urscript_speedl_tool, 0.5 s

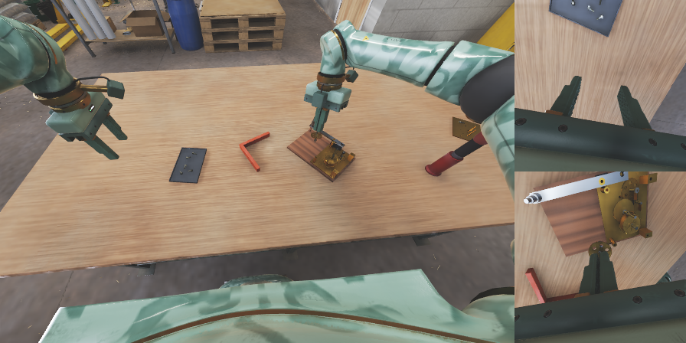R 195 382 413, 3 97 -22, 68 -18 -71, 2. L -352 325 287, 0 100 0, 8 0 -100, 54. Base. Camera 508, 0 84 54, 100 0 0

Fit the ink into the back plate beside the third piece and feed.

speedl(in_tool([0.091, 0.066, -0.003, 0.00, 0.01, 1.65]), a=5) # right
rq_move(255) # right
speedl(in_tool([0.000, 0.000, 0.000, 0.00, 0.00, 0.00]), a=5) # left
rq_move(131) # left
set_base([0.000, 0.000, 0.000])
